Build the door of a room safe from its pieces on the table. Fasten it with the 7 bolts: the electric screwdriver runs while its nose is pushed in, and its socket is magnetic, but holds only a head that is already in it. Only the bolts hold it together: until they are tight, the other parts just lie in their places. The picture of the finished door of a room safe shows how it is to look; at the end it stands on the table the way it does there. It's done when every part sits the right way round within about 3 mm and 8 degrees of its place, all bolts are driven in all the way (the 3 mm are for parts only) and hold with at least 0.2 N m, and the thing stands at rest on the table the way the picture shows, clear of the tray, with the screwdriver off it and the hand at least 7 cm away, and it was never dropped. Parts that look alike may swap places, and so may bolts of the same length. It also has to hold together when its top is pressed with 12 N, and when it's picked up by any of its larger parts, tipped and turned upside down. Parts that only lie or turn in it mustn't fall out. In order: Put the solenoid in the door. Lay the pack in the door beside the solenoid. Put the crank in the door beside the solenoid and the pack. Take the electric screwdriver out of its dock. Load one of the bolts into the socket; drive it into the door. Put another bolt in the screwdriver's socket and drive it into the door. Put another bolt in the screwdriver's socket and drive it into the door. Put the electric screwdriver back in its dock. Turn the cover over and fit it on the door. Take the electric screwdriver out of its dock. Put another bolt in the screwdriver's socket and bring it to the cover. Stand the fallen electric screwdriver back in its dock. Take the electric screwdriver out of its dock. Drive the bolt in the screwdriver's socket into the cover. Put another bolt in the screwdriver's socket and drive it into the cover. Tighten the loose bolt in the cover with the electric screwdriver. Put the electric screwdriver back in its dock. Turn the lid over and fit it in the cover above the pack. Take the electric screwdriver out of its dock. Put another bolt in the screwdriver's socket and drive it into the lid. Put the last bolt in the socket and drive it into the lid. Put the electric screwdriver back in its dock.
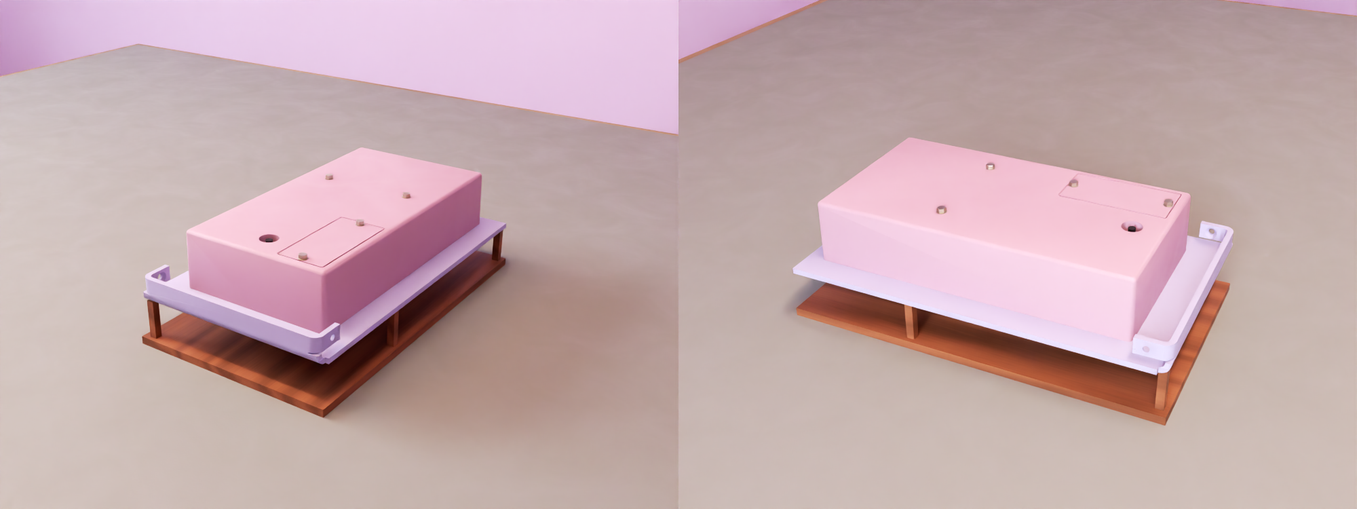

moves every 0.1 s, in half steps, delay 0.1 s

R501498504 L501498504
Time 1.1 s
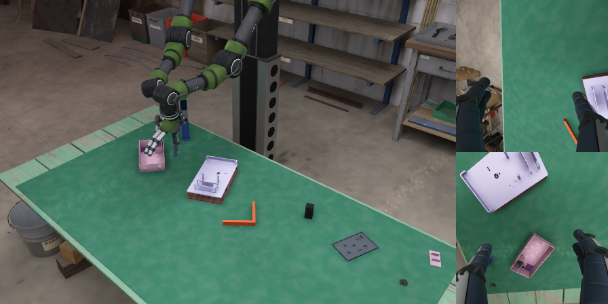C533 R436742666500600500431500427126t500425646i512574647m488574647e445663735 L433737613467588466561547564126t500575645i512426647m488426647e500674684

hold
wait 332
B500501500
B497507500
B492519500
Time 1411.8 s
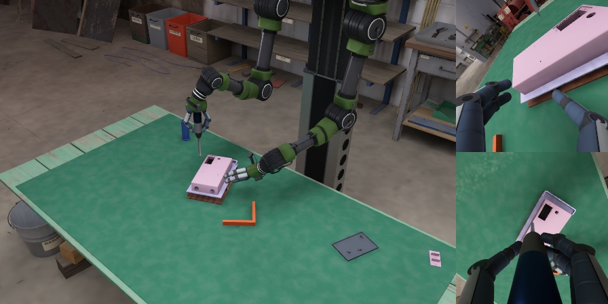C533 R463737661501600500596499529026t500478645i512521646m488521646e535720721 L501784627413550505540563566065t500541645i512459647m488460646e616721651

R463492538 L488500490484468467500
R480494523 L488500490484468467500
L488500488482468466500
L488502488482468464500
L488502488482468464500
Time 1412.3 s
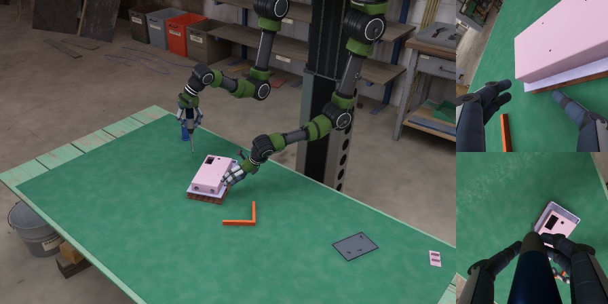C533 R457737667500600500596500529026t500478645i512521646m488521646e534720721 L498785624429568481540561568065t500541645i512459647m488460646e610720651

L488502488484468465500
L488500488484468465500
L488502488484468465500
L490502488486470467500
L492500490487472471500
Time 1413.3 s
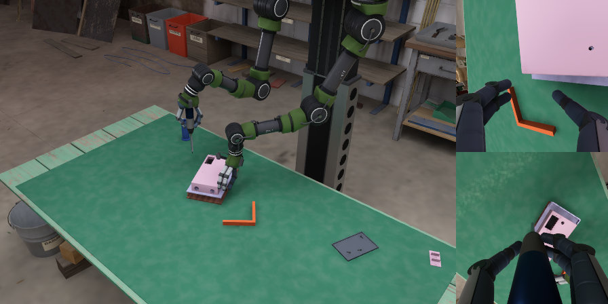C533 R457737668500600500596500529026t500478645i512521646m488521646e534720721 L495786619471581449539559571065t500541645i512459647m488460646e587712650

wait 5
Rm500483494
hold
hold
hold
hold
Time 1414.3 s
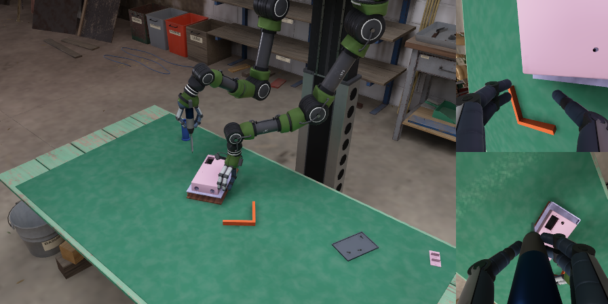C533 R457737668500600500596500529026t500478645i512521646m488521646e534720721 L495786619472581449539559571065t500541645i512459647m488460646e587712650

hold
hold
hold
hold
hold
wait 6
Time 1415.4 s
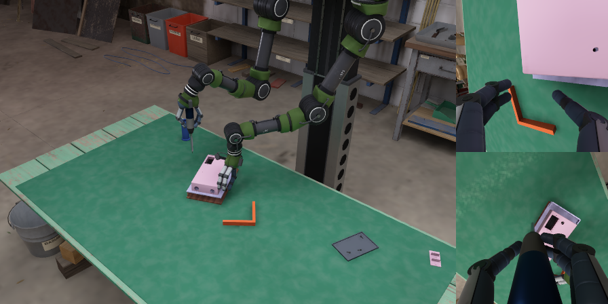C533 R457737668500600500596500529026t500478645i512521646m488521646e534720721 L495786619472581449539559571065t500541645i512459647m488460646e587712650

hold
hold
hold
hold
hold
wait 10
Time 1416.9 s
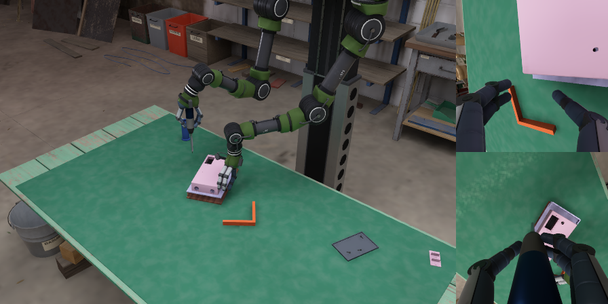C533 R457737668500600500596500529026t500478645i512521646m488521646e534720721 L495786619472581449539559571065t500541645i512459647m488460646e587712650

hold
hold
hold
hold
hold
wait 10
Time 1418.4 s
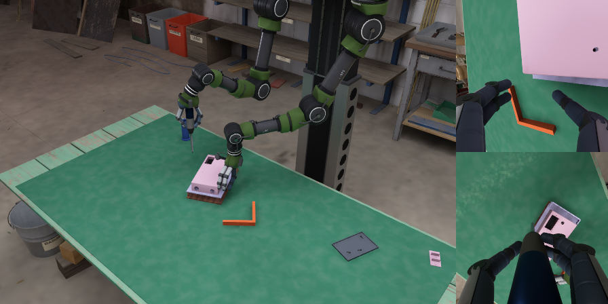C533 R457737668500600500596500529026t500478645i512521646m488521646e534720721 L495786619472581449539559571065t500541645i512459647m488460646e587712650

hold
hold
hold
hold
hold
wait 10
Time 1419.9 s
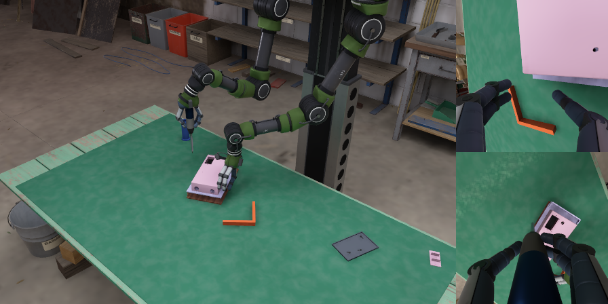C533 R457737668500600500596500529026t500478645i512521646m488521646e534720721 L495786619472581449539559571065t500541645i512459647m488460646e587712650

hold
hold
hold
hold
hold
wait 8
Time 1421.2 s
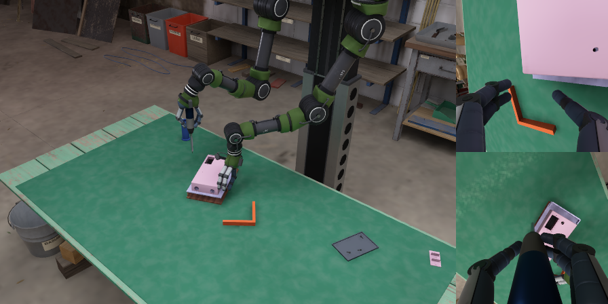C533 R457737668500600500596500529026t500478645i512521646m488521646e534720721 L495786619472581449539559571065t500541645i512459647m488460646e587712650

hold
hold
hold
hold
hold
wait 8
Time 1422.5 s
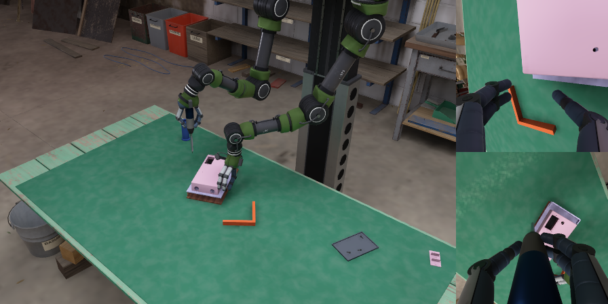C533 R457737668500600500596500529026t500478645i512521646m488521646e534720721 L495786619472581449539559571065t500541645i512459647m488460646e587712650

hold
hold
hold
hold
hold
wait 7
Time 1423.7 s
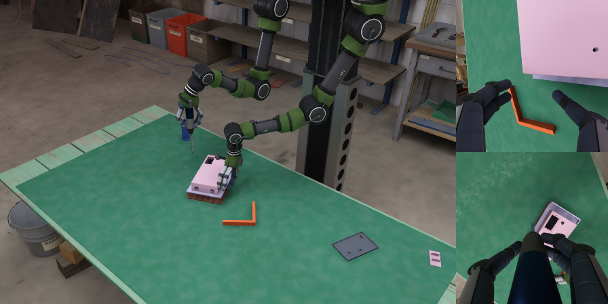C533 R457737668500600500596500529026t500478645i512521646m488521646e534720721 L495786619472581449539559571065t500541645i512459647m488460646e587712650

hold
hold
hold
hold
hold
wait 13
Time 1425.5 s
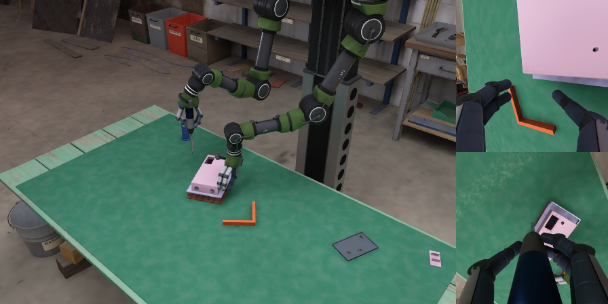C533 R457737668500600500596500529026t500478645i512521646m488521646e534720721 L495786619472581449539559571065t500541645i512459647m488460646e587712650

hold
hold
hold
hold
hold
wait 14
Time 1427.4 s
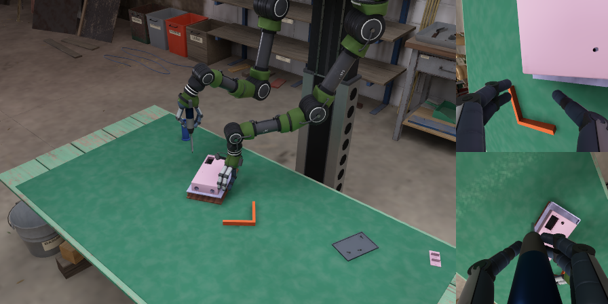C533 R457737668500600500596500529026t500478645i512521646m488521646e534720721 L495786619472581449539559571065t500541645i512459647m488460646e587712650

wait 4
Ri500484495
hold
hold
hold
Ri500484494
hold
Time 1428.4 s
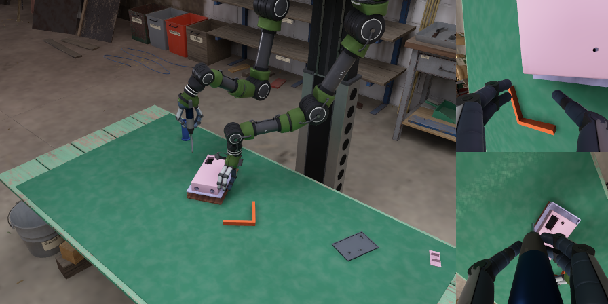C533 R457737668500600500596500529026t500478645i512521646m488521646e534720721 L495786619472581449539559571065t500541645i512459647m488460646e587712650

hold
hold
hold
hold
hold
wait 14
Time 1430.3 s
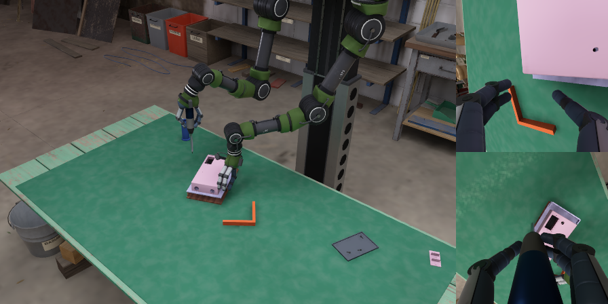C533 R457737668500600500596500529026t500478645i512521646m488521646e534720721 L495786619472581449539559571065t500541645i512459647m488460646e587712650

hold
hold
hold
hold
hold
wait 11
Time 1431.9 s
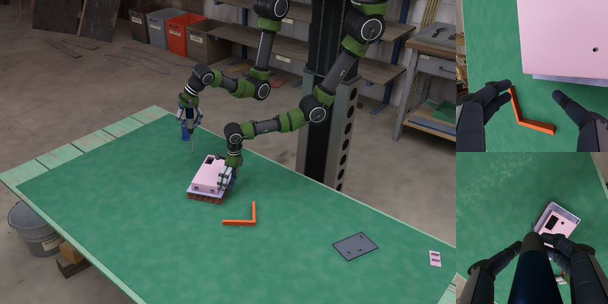C533 R457737668500600500596500529026t500478645i512521646m488521646e534720721 L495786619472581449539559571065t500541645i512459647m488460646e587712650

hold
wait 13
L502490500
L502472500498502498500
L496448499498506498500
L486422500499512496500
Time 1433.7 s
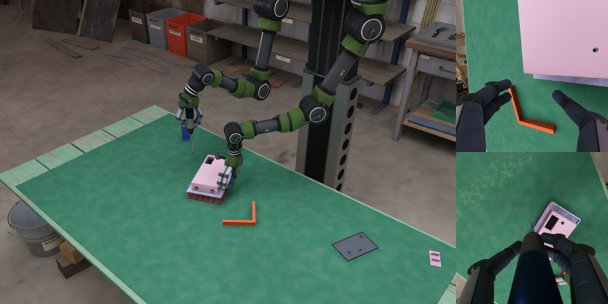C533 R457737668500600500596500529026t500478645i512521646m488521646e534720721 L495784619472581448539559571065t500541645i512459647m488460646e587712650

L469404501497518495500
L450398505497522495500
L431414512497524495500
L418448516497524495500
L416488516497522495500
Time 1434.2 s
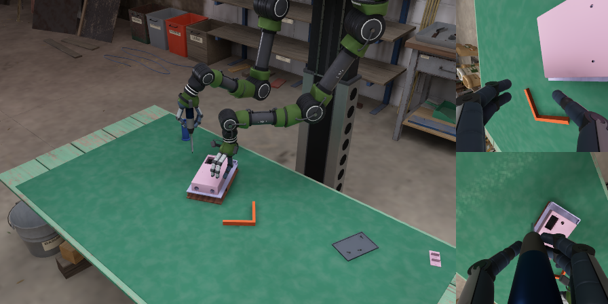C533 R457737668500600500596500529026t500478645i512521646m488521646e534720721 L484767620467581451551558563065t500541645i512459647m488460646e579707650

L430524514497518495500
L451542512496516497500
L470544507498512498500
L485532505
L493516503500504500500
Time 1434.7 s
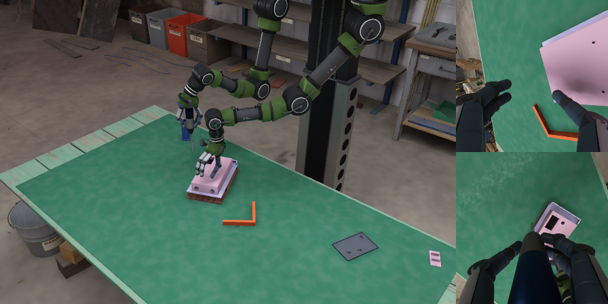C533 R457737668500600500596500529026t500478645i512521646m488521646e534720721 L474773622465581453558558557065t500541645i512459647m488460646e567699649

L500506502
hold
hold
hold
hold
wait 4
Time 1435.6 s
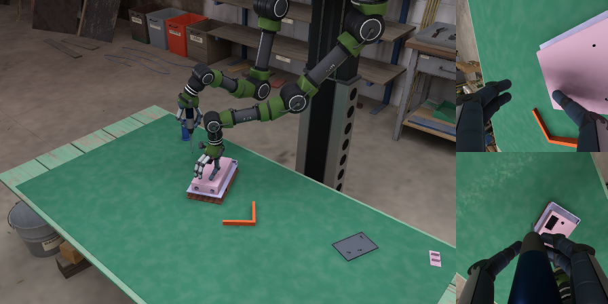C533 R457737668500600500596500529026t500478645i512521646m488521646e534720721 L473774622464581454559558556065t500541645i512459647m488460646e566698649

hold
hold
hold
hold
hold
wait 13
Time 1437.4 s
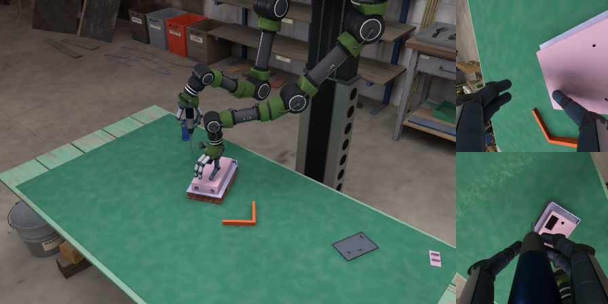C533 R457737668500600500596500529026t500478645i512521646m488521646e534720721 L473774622464581454559558556065t500541645i512459647m488460646e566698649

hold
hold
hold
hold
hold
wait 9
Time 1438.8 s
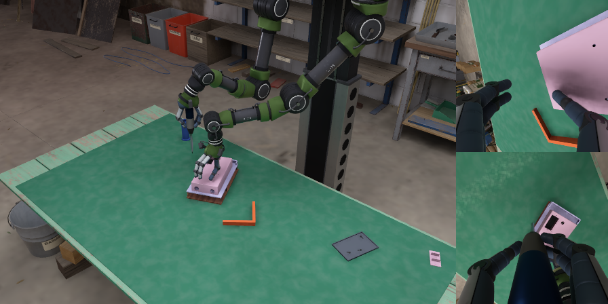C533 R457737668500600500596500529026t500478645i512521646m488521646e534720721 L473774622464581454559558556065t500541645i512459647m488460646e566698649

hold
hold
hold
hold
hold
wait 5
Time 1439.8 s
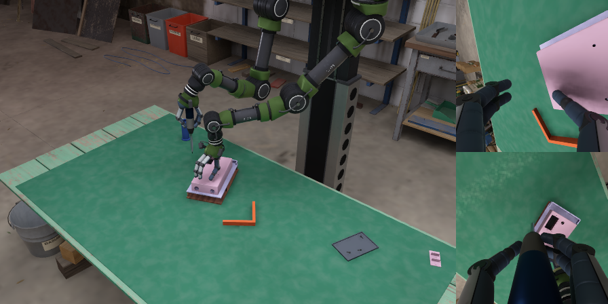C533 R457737668500600500596500529026t500478645i512521646m488521646e534720721 L473774622464581454559558556065t500541645i512459647m488460646e566698649

hold
hold
hold
hold
hold
hold
hold
Ri500483494
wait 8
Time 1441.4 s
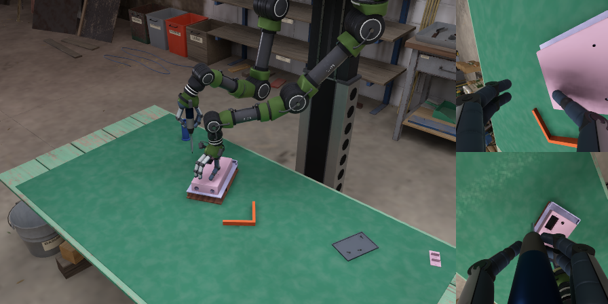C533 R457737668500600500596500529026t500478645i512521646m488521646e534720721 L473774622464581454559558556065t500541645i512459647m488460646e566698649

hold
hold
hold
hold
hold
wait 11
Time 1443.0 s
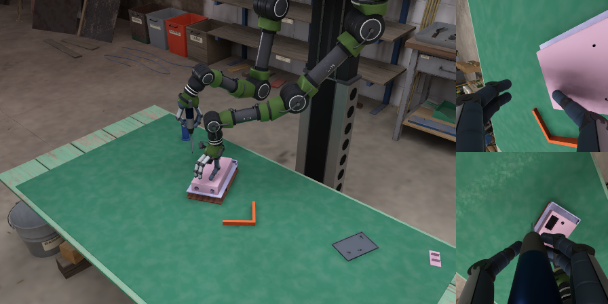C533 R457737668500600500596500529026t500478645i512521646m488521646e534720721 L473774622464581454559558556065t500541645i512459647m488460646e566698649

hold
hold
hold
hold
hold
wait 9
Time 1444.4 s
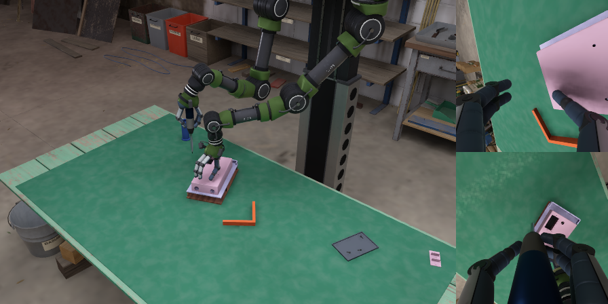C533 R457737668500600500596500529026t500478645i512521646m488521646e534720721 L473774622464581454559558556065t500541645i512459647m488460646e566698649

hold
hold
hold
hold
hold
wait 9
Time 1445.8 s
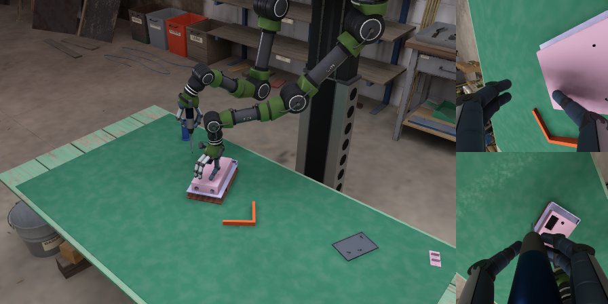C533 R457737668500600500596500529026t500478645i512521646m488521646e534720721 L473774622464581454559558556065t500541645i512459647m488460646e566698649

hold
hold
hold
hold
hold
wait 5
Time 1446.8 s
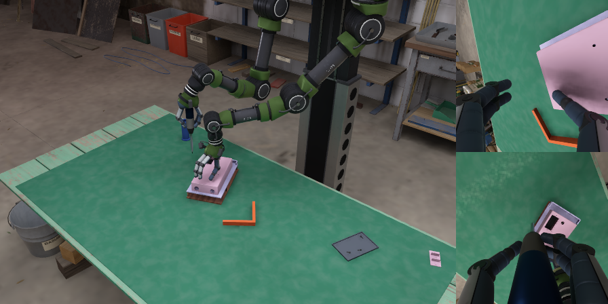C533 R457737668500600500596500529026t500478645i512521646m488521646e534720721 L473774622464581454559558556065t500541645i512459647m488460646e566698649

hold
hold
hold
hold
hold
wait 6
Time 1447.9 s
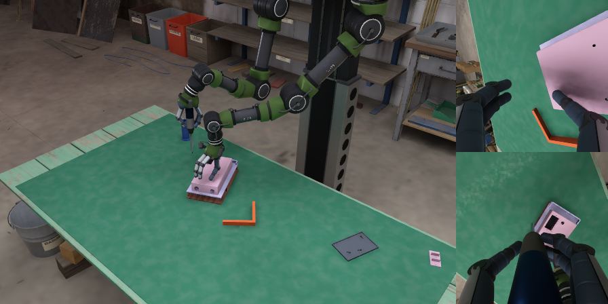C533 R457737668500600500596500529026t500478645i512521646m488521646e534720721 L473774622464581454559558556065t500541645i512459647m488460646e566698649

hold
hold
hold
hold
hold
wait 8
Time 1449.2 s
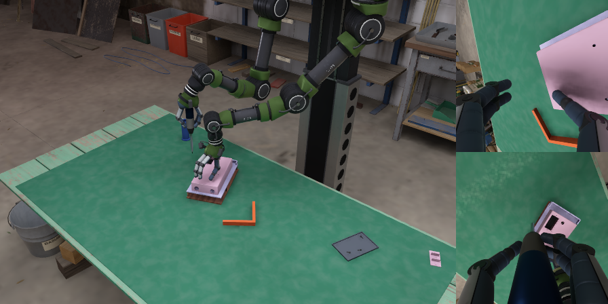C533 R457737668500600500596500529026t500478645i512521646m488521646e534720721 L473774622464581454559558556065t500541645i512459647m488460646e566698649

hold
hold
hold
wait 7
Ri500483493
hold
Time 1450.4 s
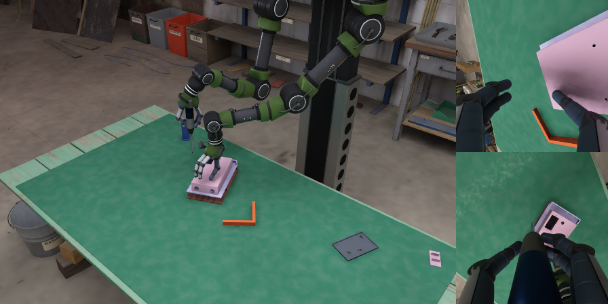C533 R457737668500600500596500529026t500478645i512521646m488521646e534720721 L473774622464581454559558556065t500541645i512459647m488460646e566698649

hold
hold
hold
hold
hold
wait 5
